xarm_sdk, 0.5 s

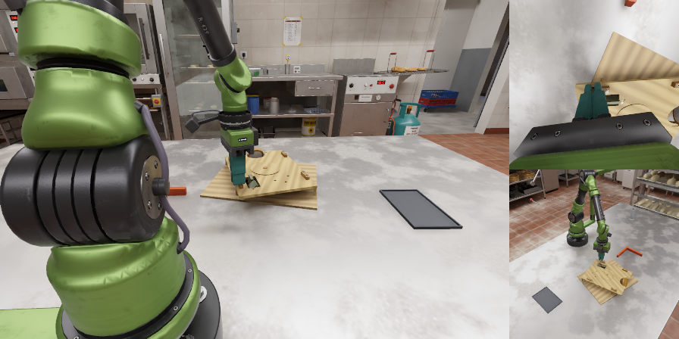R 316 -96 63, 0 0 -100, 95 31 0, 5. Camera -174 -122 314, 90 -2 -43, -3 -100 -1
arm.set_servo_cartesian([315.7, -96.5, 62.9, -180.0, 0.0, 108.3])
arm.set_gripper_position(46)

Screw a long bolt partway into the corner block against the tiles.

arm.set_servo_cartesian([317.6, -96.9, 61.9, -179.9, 0.0, 92.2])
arm.set_gripper_position(60)
